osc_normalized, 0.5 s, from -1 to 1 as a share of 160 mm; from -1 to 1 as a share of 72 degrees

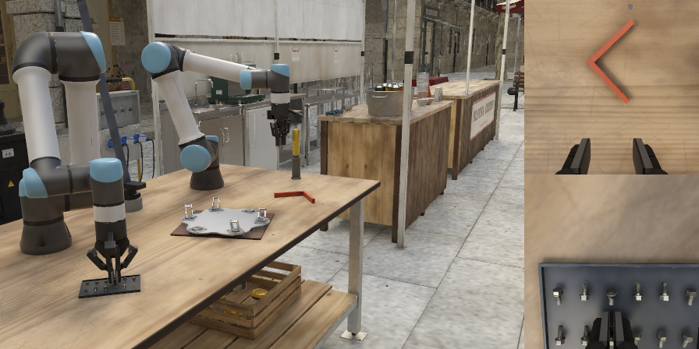R 460 -525 29, 2 -3 -100, -72 -69 0, 3. L 429 431 233, 1 0 -100, 0 -100 0, 39. Camera 1423 -1412 576, -49 84 -23, 86 50 -2

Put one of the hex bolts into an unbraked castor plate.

[-0.006, -0.003, 0.064, 0.000, 0.000, 0.000, 0.99, 0.000, 0.000, 0.000, 0.000, 0.000, 0.000, 0.10]
